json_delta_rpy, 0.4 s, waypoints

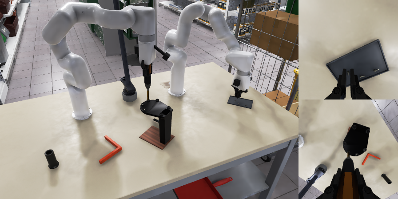R 362 5 374, 1 -1 -100, 74 -67 1, 30. L 316 644 53, 0 0 -100, 97 26 0, 9. Camera 1282 -328 856, -78 29 -55, 36 93 -3

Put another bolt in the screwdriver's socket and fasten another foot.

{"right": {"position": {"x": 3.1, "y": -4.3, "z": -1.0}, "rotation": {"roll": 0.5, "pitch": 0.1, "yaw": 0.0}, "grip": 0.23}, "left": {"position": {"x": 0.0, "y": 0.0, "z": 0.1}}}
